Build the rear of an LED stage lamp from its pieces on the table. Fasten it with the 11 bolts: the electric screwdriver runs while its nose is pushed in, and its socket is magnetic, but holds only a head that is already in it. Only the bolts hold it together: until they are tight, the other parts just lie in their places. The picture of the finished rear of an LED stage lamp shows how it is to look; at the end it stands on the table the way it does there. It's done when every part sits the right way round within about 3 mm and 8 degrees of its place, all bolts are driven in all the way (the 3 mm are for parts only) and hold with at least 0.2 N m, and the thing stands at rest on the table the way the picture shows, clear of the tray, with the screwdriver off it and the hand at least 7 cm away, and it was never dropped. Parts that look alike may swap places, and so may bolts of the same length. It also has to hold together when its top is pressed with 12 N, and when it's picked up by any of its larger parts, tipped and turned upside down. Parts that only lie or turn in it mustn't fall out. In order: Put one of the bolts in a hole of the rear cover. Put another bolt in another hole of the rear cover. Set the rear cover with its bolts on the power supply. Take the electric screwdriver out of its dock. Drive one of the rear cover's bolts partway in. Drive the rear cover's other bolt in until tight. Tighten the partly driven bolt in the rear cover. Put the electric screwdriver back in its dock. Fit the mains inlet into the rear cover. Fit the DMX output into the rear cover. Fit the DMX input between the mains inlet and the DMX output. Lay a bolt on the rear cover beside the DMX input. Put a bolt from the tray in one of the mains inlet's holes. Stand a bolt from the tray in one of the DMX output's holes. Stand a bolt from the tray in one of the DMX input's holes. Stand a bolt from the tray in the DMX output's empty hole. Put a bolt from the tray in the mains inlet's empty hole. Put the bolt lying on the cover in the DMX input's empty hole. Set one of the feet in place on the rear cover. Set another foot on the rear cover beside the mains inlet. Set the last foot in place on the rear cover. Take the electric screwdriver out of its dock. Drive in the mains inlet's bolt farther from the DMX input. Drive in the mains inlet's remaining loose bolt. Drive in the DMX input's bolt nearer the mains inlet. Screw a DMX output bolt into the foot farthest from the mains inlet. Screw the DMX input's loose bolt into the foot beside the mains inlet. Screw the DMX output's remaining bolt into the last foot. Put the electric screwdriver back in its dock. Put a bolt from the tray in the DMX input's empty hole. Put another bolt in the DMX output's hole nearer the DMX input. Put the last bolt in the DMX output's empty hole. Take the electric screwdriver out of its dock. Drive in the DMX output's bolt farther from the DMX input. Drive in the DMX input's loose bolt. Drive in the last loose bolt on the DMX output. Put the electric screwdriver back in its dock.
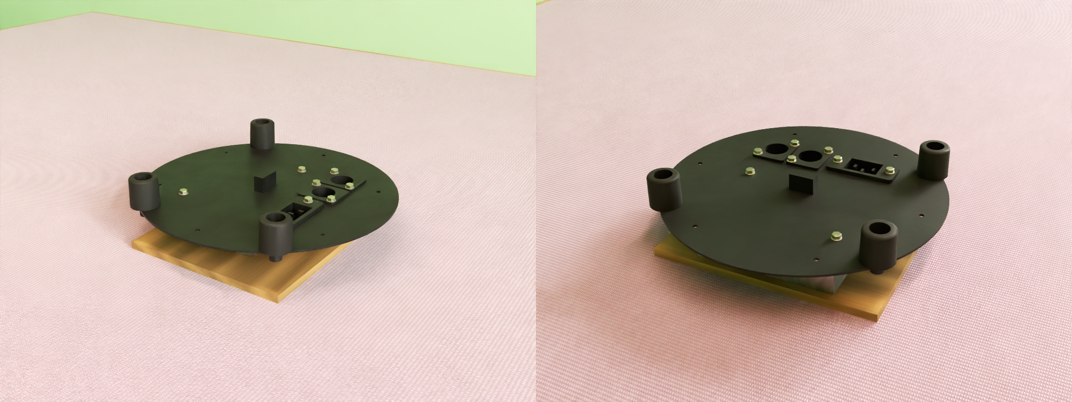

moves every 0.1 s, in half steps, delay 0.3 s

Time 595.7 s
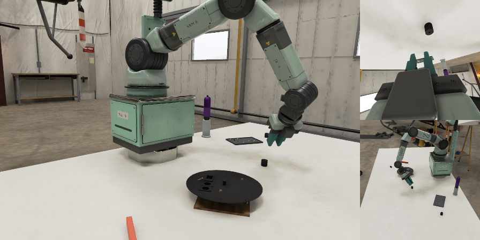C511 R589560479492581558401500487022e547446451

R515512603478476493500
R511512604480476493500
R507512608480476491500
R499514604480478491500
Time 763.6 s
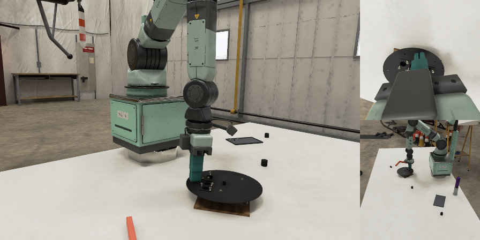C511 R514569414496600499478500598002e510430425

R500498500
hold
hold
hold
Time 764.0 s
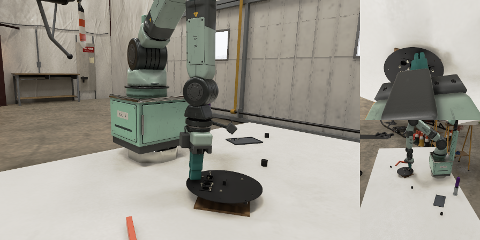C511 R514568414496600499478500598002e509429426

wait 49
R500498500
R502494500500498500500
R506488498500496500500
R512478493500490500500
R520470489500484500500
R529466483500476500500
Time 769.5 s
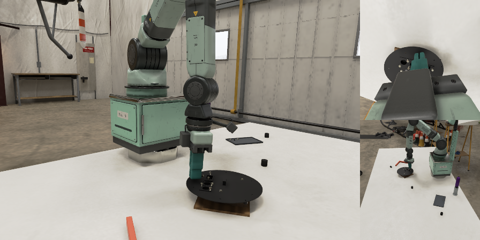C511 R514567414496600499477500597002e508428426

R537466478500470500500
R543474476500466500500
R545486476500464500500
R545502476500464500500
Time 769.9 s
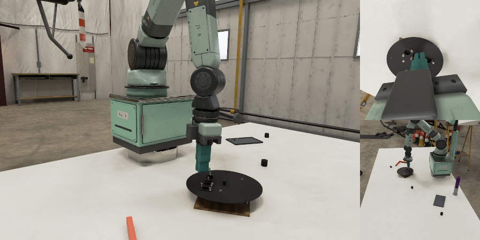C511 R521559410496600498458500591002e504424428

R543512476500464500500
R541526476500466500500
R539536478500468500500e513542471
R531538485500476500500
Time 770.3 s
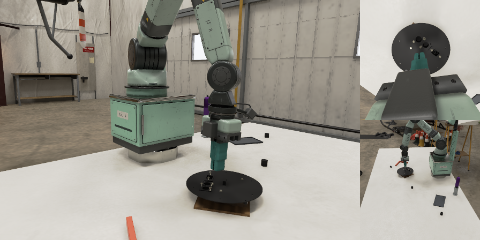C511 R531560405496600498435500576002e504426425

R522534489500482498500
R512524493500490498500
R504514496500496500500
R502506498
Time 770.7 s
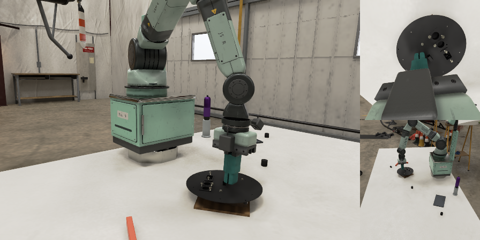C511 R537568401497600498423499564002e507435420

hold
hold
hold
hold
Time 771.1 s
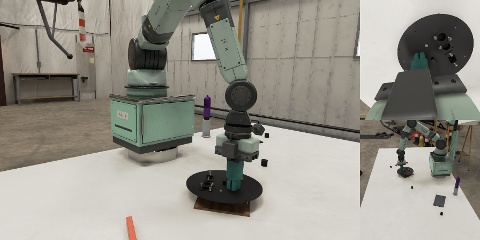C511 R537569401497600497423499563002e508437419

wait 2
R500502500
R500504500
R500504500
R500504500
R500504500
R500500500
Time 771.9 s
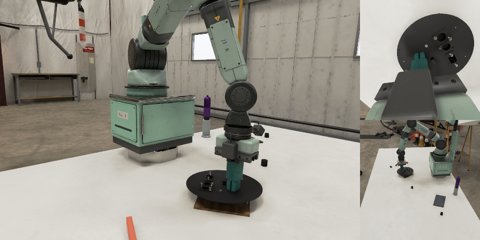C511 R537570401497600497423499563002e509437419

hold
hold
hold
hold
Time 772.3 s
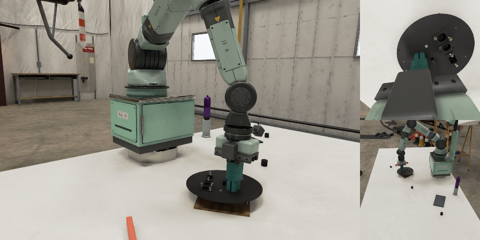C511 R537570401497600497423499563002e509437419

hold
hold
hold
R500500500500500500514
R500500500500500500507
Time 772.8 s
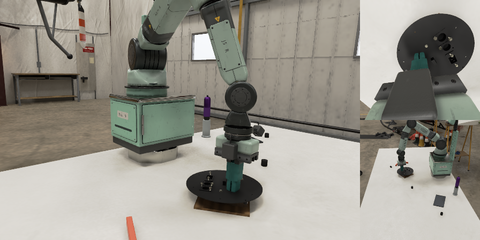C511 R537570401497600497423499563002e509437419

hold
hold
hold
hold
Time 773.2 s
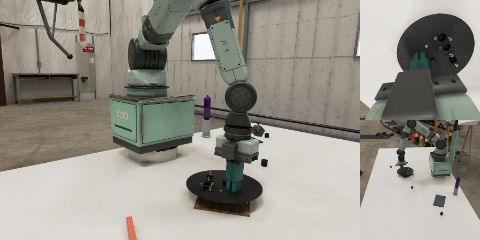C511 R537570401497600497423499563016e509437419

hold
hold
hold
hold
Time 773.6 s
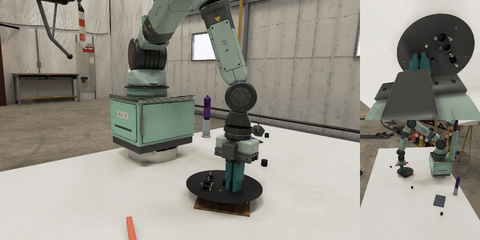C511 R537570401497600497423499563008e509437419

hold
hold
hold
hold
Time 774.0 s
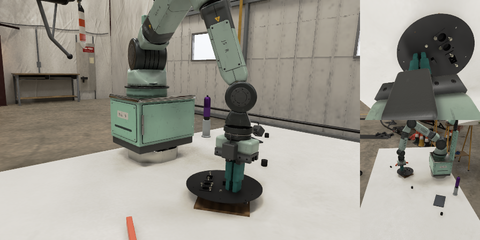C511 R537570401497600497423499563008e509437419

hold
hold
hold
hold
